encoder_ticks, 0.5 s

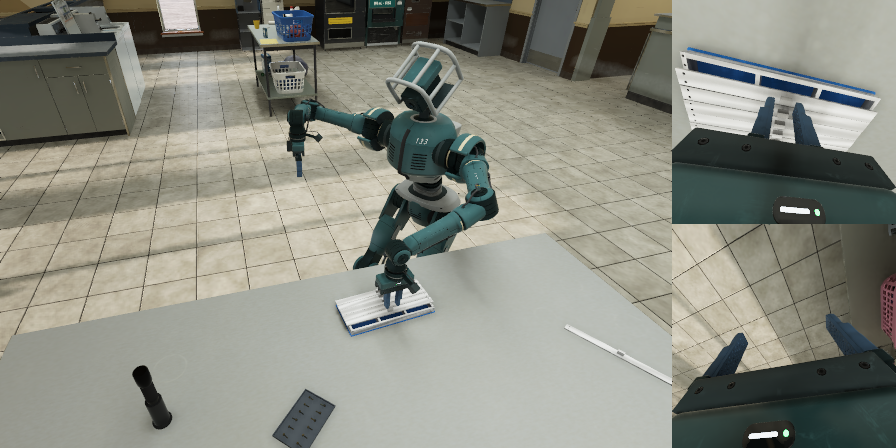R joints 109 72 -92 113 -78 103 -98, 390 -336 261, 1 0 -100, 64 77 0, 110. L joints 93 38 -113 67 -79 71 90, 568 298 62, 0 0 -100, 90 -44 0, 27. Torso joints 347. Base. Camera 1345 799 999, -59 -57 -57, -70 72 0
3289,2863,1005,3331,1161,3216,938,110,3101,2484,757,2807,1151,2854,3068,27,347,0,0,2048

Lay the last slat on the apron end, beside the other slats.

3283,2866,1002,3336,1155,3208,938,110,3137,2650,737,2952,1112,2850,3094,43,352,0,0,2048
